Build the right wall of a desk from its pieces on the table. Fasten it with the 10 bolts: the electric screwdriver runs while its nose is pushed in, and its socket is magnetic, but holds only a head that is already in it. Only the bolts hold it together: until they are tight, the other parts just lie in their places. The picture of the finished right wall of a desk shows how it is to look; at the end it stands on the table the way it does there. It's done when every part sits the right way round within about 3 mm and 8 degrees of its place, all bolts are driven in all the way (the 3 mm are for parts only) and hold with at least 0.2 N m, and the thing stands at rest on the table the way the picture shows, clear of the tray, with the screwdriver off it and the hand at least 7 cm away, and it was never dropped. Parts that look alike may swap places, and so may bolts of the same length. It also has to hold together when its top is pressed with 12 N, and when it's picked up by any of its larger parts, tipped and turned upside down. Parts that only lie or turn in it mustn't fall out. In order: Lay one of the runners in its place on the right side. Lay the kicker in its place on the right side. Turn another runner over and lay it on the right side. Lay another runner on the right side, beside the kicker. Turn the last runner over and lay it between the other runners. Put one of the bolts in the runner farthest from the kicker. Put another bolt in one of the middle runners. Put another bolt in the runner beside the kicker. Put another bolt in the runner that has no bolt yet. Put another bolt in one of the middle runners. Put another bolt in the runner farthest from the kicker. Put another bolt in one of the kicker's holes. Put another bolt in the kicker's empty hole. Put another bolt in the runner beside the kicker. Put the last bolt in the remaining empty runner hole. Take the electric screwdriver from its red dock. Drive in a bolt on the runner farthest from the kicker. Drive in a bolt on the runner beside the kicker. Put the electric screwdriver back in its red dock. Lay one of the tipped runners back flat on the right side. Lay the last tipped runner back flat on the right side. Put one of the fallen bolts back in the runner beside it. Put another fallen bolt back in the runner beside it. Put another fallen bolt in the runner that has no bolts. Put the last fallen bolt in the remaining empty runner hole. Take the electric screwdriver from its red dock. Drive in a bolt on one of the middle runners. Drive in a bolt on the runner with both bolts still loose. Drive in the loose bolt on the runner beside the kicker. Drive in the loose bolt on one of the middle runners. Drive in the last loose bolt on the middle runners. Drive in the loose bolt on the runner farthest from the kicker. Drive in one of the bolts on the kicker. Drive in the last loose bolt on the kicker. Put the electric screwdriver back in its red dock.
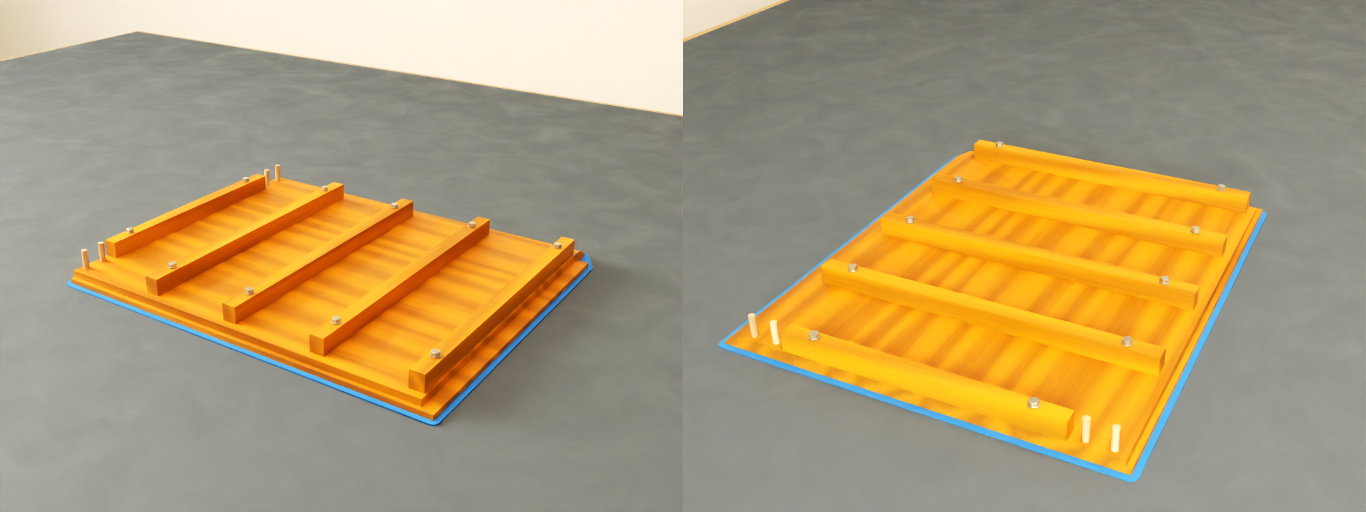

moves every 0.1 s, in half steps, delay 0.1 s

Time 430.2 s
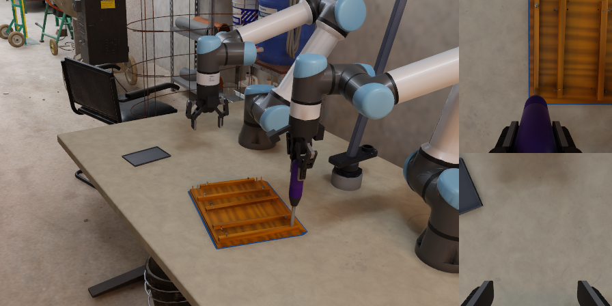C526 R489665640500600500595500531083 L552651536500600501469499595036

hold
hold
hold
hold
hold
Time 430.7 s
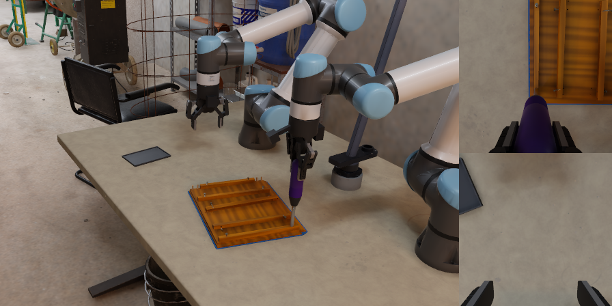C526 R489665640500600500595500531083 L552651536500600501469499595036

L500504500
L500500500
L501492499
L501482499
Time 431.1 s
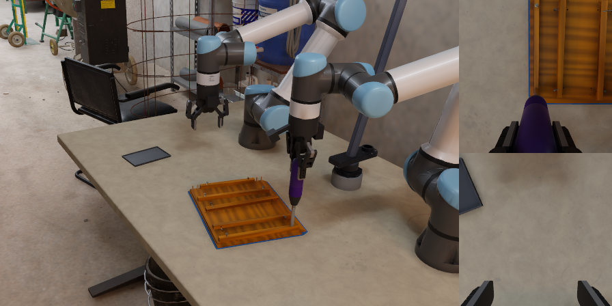C526 R489665640500600500595500531083 L552651536500600500469500595036

L500472503
L495462510
L489464526
L483472544
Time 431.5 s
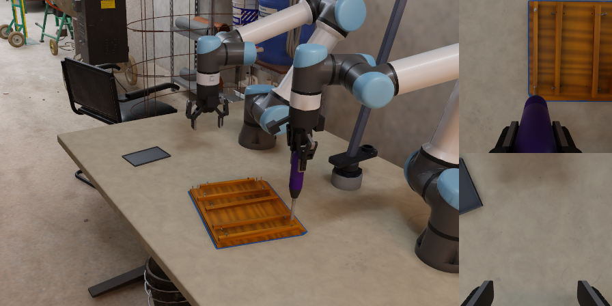C526 R489665640500600500595500531083 L551645537500600500469500595036

L478484562
L473494575
L471498582
L471498582
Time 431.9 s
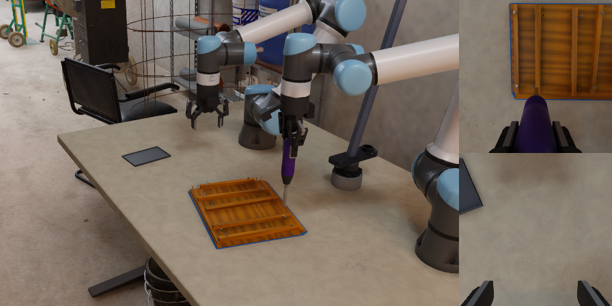C526 R489665640500600500595500531083 L546642552500600499469501595036

L470498583
L467498583
L467498583
L470500580
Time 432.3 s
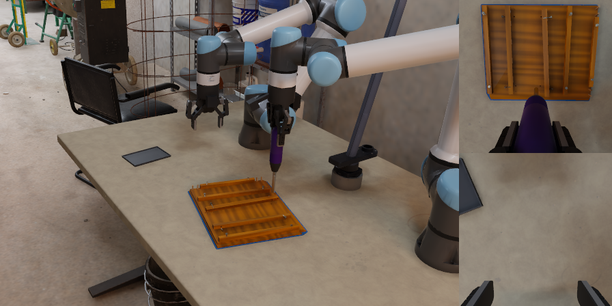C526 R489665640500600500595500531083 L540642570500600499469501595036

L473502575
L478502562
L485500543
L491500526
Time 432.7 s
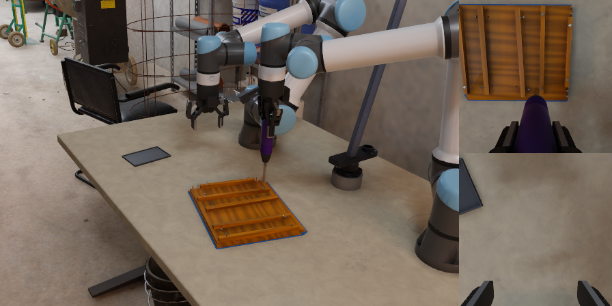C526 R489665640500600500595500531083 L535643585500600500469501595036

hold
L499498501
hold
hold
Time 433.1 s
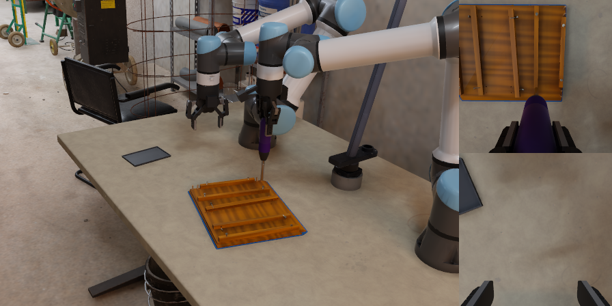C526 R489665640500600500595500531083 L534643587500600500469500595036

L500498500
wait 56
L500500500
L503502500
L504508502
L504512502
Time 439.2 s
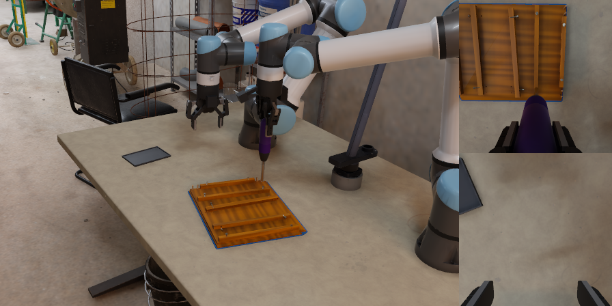C526 R489665640500600500595500531083 L534644587500600500469500595036

L504514502
L504512502
L503510500
L501506499
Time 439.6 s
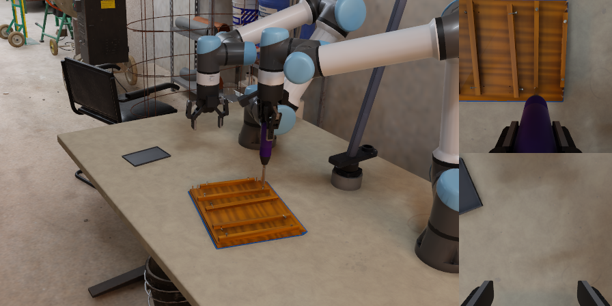C526 R489665640500600500595500531083 L535647588500600500469500595036

hold
hold
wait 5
L500502500
L500506500
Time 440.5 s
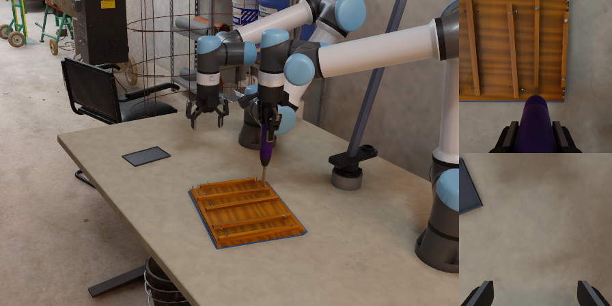C526 R489665640500600500595500531083 L535648588500600500469500595036

L500506500
L500506500
hold
L500506500
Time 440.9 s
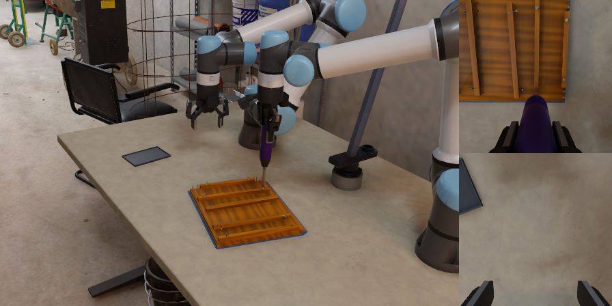C526 R489665640500600500595500531083 L535648587500600500469500595036

hold
L500508503
hold
L500506500
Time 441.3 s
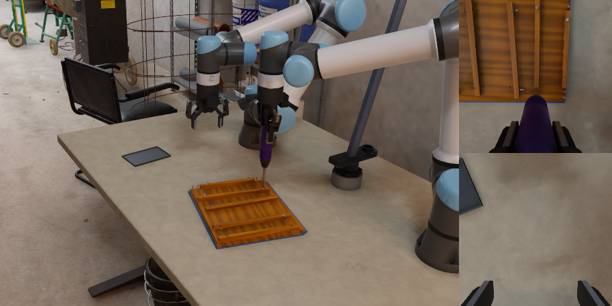C526 R489665640500600500595500531083 L535649588500600500469501595036

L501506499
hold
L500506500
L500508500
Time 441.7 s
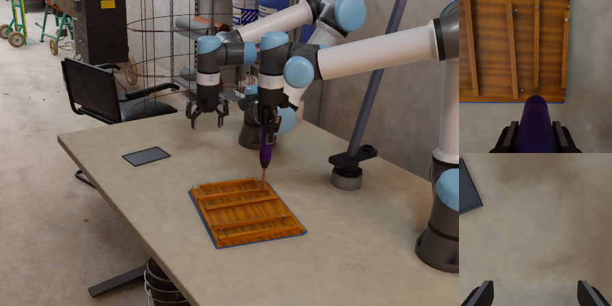C526 R489665640500600500595500531083 L535649588500600500469500595036

hold
hold
hold
L500508500
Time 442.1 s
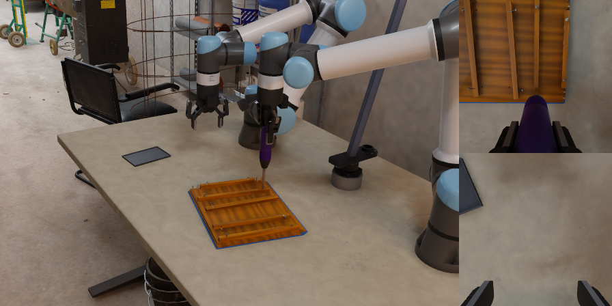C526 R489665640500600500595500531083 L535650588500600500469500595036

hold
hold
L503508500
hold
